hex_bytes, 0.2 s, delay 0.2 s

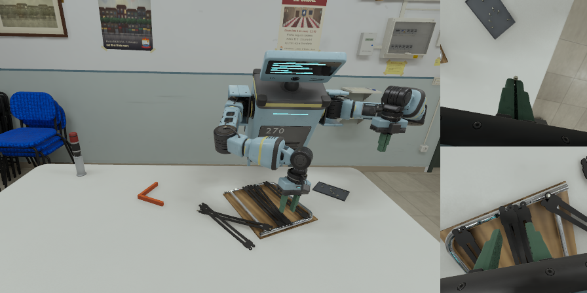R 266 575 793, -13 99 -5, -94 -14 -29, 37. L 654 379 932, 0 100 0, 100 0 2, 2. Base. Camera 654, 1 38 92, 100 -2 0

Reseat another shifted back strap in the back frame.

7EB7F6815800800800AA1800800800800800800FFF800800800
